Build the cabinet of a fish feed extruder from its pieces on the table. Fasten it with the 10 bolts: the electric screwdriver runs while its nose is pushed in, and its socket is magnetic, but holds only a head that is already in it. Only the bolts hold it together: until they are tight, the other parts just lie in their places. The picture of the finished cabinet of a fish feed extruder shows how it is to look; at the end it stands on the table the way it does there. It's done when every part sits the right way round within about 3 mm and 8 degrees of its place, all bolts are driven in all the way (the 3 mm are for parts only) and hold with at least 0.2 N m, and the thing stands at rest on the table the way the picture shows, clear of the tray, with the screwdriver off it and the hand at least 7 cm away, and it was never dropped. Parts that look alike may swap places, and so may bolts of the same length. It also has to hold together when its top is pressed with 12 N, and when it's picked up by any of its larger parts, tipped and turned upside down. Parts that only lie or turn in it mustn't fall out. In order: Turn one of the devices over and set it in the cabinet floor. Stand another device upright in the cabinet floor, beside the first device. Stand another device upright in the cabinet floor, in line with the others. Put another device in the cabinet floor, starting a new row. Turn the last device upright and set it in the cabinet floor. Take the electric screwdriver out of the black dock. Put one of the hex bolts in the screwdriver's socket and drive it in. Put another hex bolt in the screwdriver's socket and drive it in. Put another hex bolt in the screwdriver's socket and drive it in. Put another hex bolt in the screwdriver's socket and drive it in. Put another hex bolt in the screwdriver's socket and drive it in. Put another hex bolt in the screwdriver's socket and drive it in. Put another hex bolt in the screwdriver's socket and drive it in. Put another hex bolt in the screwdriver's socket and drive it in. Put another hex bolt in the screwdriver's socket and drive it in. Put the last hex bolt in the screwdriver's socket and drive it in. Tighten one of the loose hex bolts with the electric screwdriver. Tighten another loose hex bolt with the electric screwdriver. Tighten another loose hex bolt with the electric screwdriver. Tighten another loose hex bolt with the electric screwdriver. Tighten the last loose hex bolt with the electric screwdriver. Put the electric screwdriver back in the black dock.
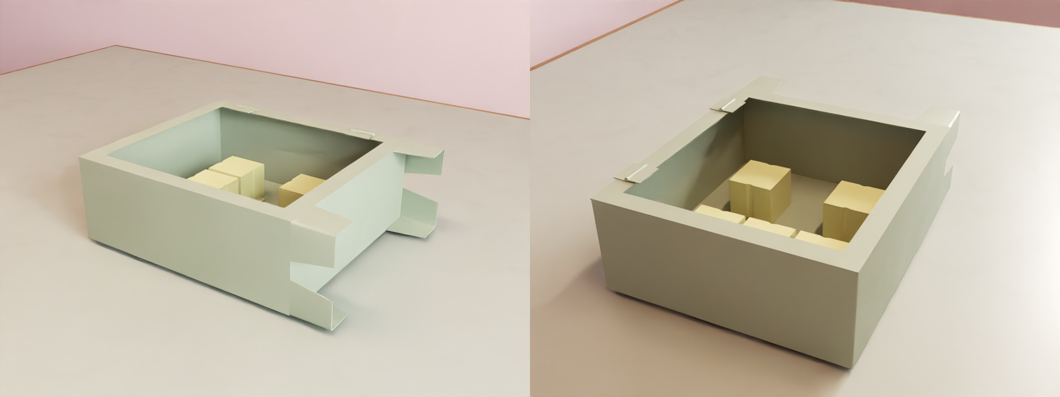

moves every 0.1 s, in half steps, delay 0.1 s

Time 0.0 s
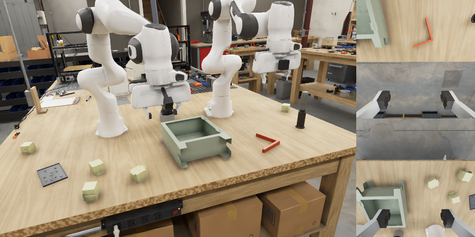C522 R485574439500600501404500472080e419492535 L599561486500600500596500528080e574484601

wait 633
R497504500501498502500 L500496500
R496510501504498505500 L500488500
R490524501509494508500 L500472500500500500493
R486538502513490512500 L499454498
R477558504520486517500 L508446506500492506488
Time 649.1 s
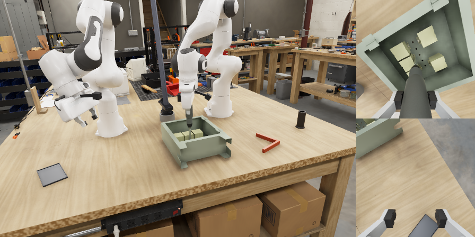C522 R412586465541590490476500403062e409482571 L512602519499600500483500401037e560484604

L498504501
L499502498
L502500499
L501500502
L500500503
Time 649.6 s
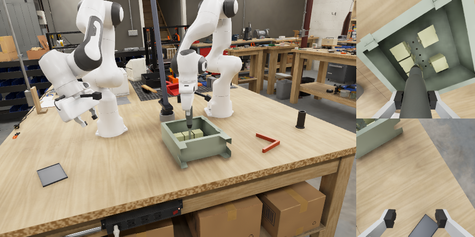C522 R412586465541590490476500403062e409482571 L512603520499600500483500401037e559484603

L496500501
L499500498
L500500497
L504502499
L505502503
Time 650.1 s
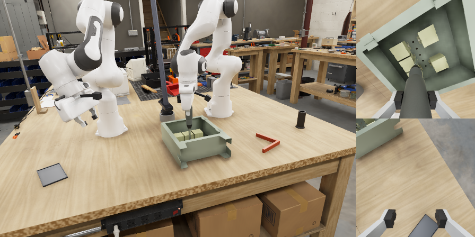C522 R412586465541590490476500403062e409482571 L511603519499600500483500401037e559484603

L504502505
L500504503
hold
L500502500
L500502500
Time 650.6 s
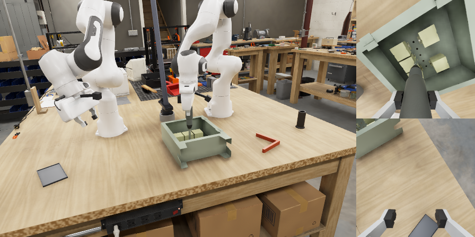C522 R412586465541590490476500403062e409482571 L512604520499600500483500401037e559484603

L499504498
hold
L500506500
L500506500
L500506500
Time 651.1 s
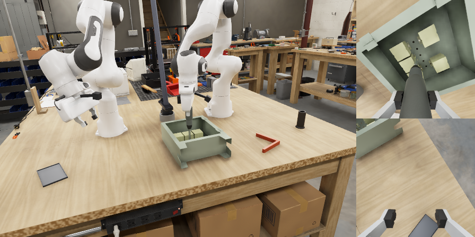C522 R412586465541590490476500403062e409482571 L511604520499600500483500401037e559484603

L500506500
L500508500
L500508500
L500508500
hold
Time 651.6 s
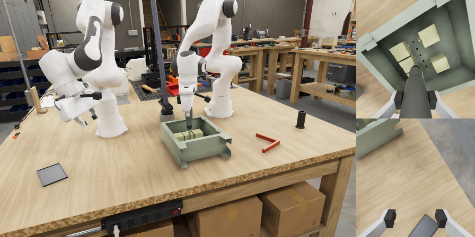C522 R412586465541590490476500403062e409482571 L511604520499600501483501401037e559484602

hold
hold
hold
hold
hold
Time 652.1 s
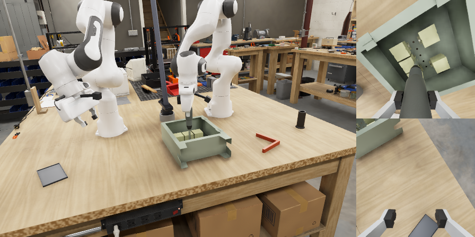C522 R412586465541590490476500403062e409482571 L511604520499600501483501401037e559484602

hold
hold
hold
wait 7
L503502500
L503490500
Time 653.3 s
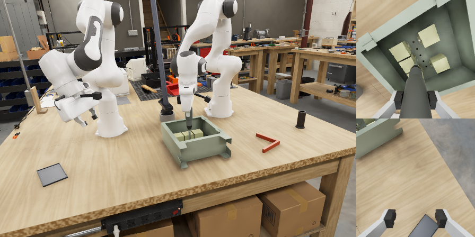C522 R412586465541590490476500403062e409482571 L511604520500600501483501401037e559484602

L503482497
L502482493
L500482487
L493484482
L479486478
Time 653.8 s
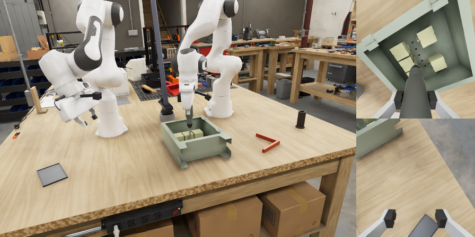C522 R412586465542590490476500403062e409482571 L512601518499600500483500401037e560484603

L459492480
L447498484
L450502490
L462502493
L480502501
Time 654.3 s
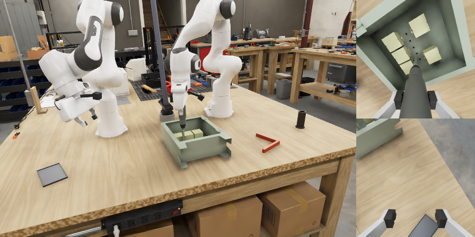C522 R412586465541590490476500403062e409482572 L502600514500600500483500401037e555486599

L490502506
L497500505
hold
hold
hold
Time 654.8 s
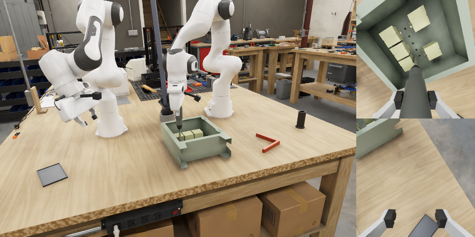C522 R412586465541590490476500403062e409482571 L499601515499600500483500401037e554486598

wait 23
L498500501
L497504505
L495506507
L498506504
L500504500
L502504499
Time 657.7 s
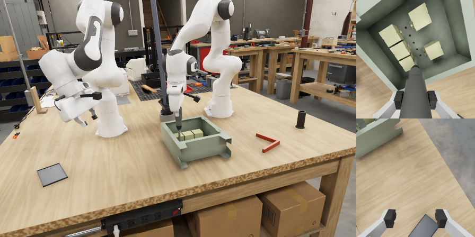C522 R412586465541590490476500403062e409482571 L498602515499600500483500401037e553486598

hold
L503500503
hold
L498502501
hold
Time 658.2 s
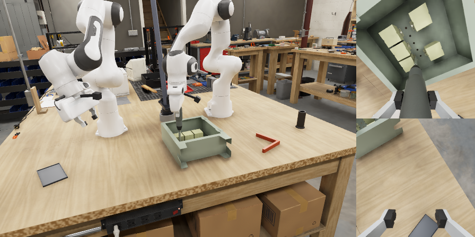C522 R412586465541590490476500403062e409482571 L499603516499600500483500401037e553486598

L497502497
L499502496
L502500499
L503498503
L500498503
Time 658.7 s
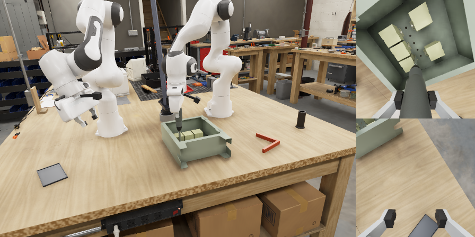C522 R412586465541590490476500403062e409482571 L498603515500600501483501401037e553487597

L497500503
L497502500
L500504500
L502506499
L501508502
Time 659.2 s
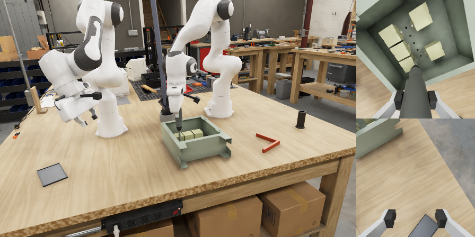C522 R412586465541590490476500403062e409482571 L498603516500600500483500401037e553486597

hold
L501508502
L500508500
L500510500
hold
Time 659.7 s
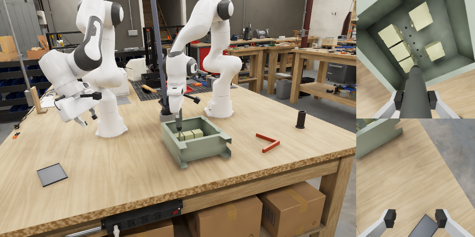C522 R412586465541590490476500403062e409482571 L498604516500600500483500401037e552487597

L500508500
L501510502
hold
hold
hold
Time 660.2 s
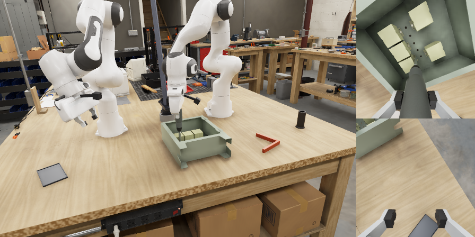C522 R412586465541590490476500403062e409482571 L498604516500600500483500401037e552487597

hold
hold
L500506500
hold
hold
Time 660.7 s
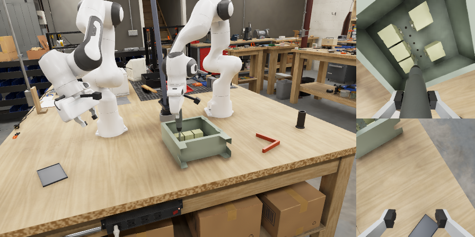C522 R412586465541590490476500403062e409482571 L498604516500600500483500401037e552487597

hold
hold
hold
hold
hold
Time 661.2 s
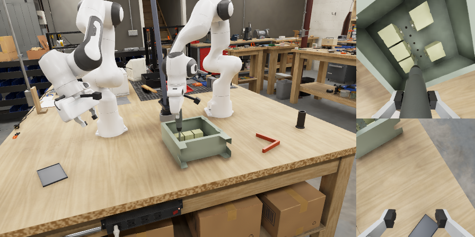C522 R412586465541590490476500403062e409482571 L498604516500600500484500401037e552487597

hold
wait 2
L501504502
L501494502
L500484500
L500486497
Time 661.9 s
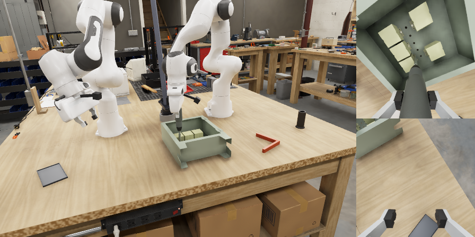C522 R412586465541590490476500403062e409482571 L498603516500600500483500401037e553487597

L502488490
L507494481
L509492471
L511492467
L511490467e491506492
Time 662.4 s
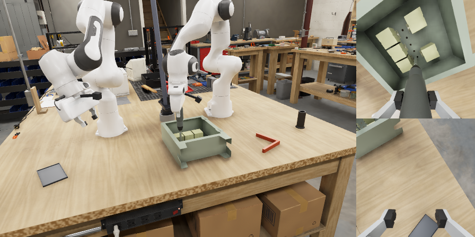C522 R412586465541590490476500403062e409482571 L500601511499600500483500401037e553487596

L508492475
L503494485
hold
hold
L500498500
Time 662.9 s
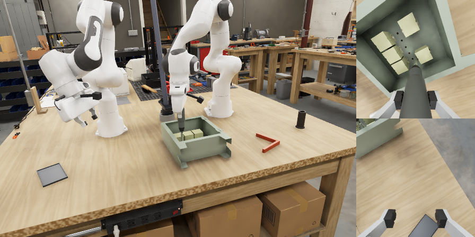C522 R412586465541590490476500403062e409482572 L501600506499600500483500401037e551488595

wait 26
L502500496
L504504492
L505506493
L503506495
L502506499
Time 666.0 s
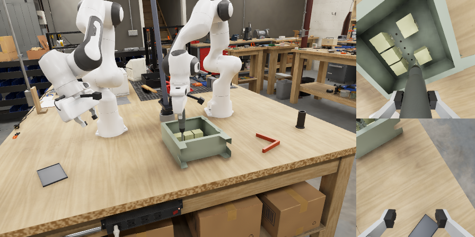C522 R412586465541590490476500403062e409482571 L502601505499600500483500401037e551488594

L502506499
hold
L501500502
L500500503
L496500501
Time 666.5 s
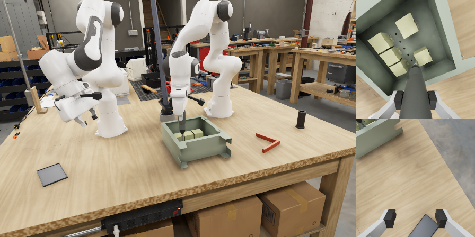C522 R412586465541590490476500403062e409482571 L502603505499600501483500401037e550489593

L496500498
L499502496
L503502497
L504500499
L503502503
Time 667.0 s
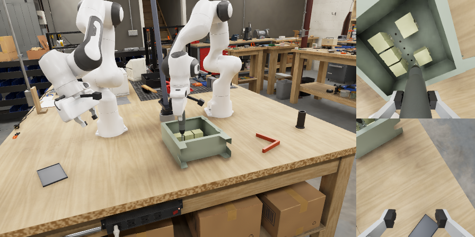C522 R412586465541590490476500403062e409482571 L502603505499600501483501401037e550489593

L498502501
L498504501
L500504500
L502504499
L502506499
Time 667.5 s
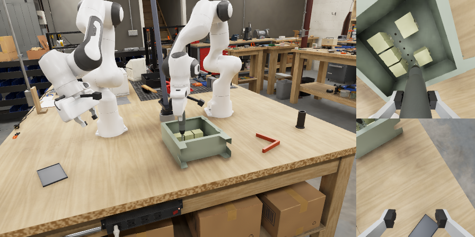C522 R412586465541590490476500403062e409482571 L502604505499600500483500401037e550489593

L500506500
L500508500
hold
L501508502
L501508502
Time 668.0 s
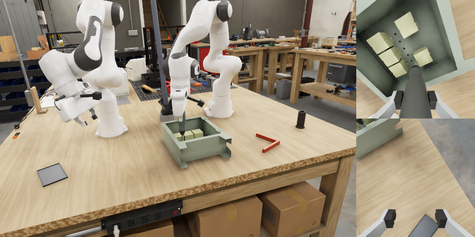C522 R412586465541590490476500403062e409482571 L502604505499600501483501401037e550489592

L500508500
L500508500
hold
L500508500
hold
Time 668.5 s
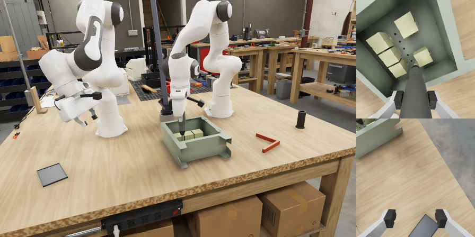C522 R412586465541590490476500403062e409482571 L502604505499600501483500401037e549489592

hold
hold
hold
L501508502
hold
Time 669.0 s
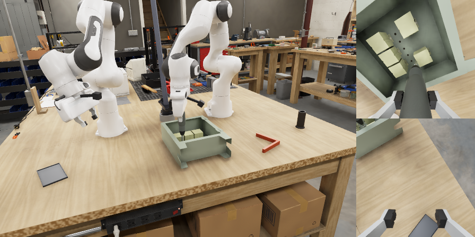C522 R412586465541590490476500403062e409482571 L502605505500600501483501401037e549489592

hold
hold
hold
hold
hold
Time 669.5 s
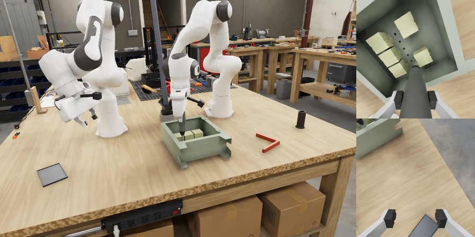C522 R412586465541590490476500403062e409482571 L502605505499600500483500401037e549489592

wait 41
L501506502
L501498502
L500486500
L502468499
L502444499
L499416496
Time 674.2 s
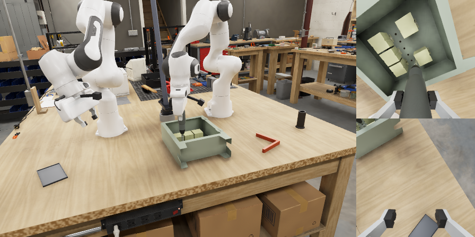C522 R412586465542590490476500403062e409482571 L502602506500600500483500401037e551488593

L499402496
L500392497
L507394499
L530408498500502500500
L556430495500504500500
